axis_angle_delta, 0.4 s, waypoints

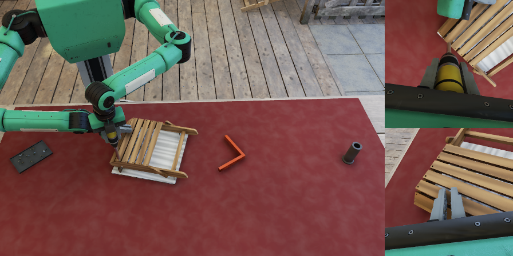R 519 21 99, 2 82 -57, 100 -2 -1, 8. L 644 -56 227, -1 0 -100, 3 100 0, 34. Base. Camera 1401 -94 1136, -58 27 -77, 41 91 1

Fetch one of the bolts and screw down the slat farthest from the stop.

right position: 0.0 0.0 0.0; rotation: 0.97 -0.23 -0.10 0.2; gripper: 0.9
left position: -0.1 -0.1 -0.2; rotation: 0.41 -0.38 0.83 0.6; gripper: 0.0
base: 0.0 0.0 0.0
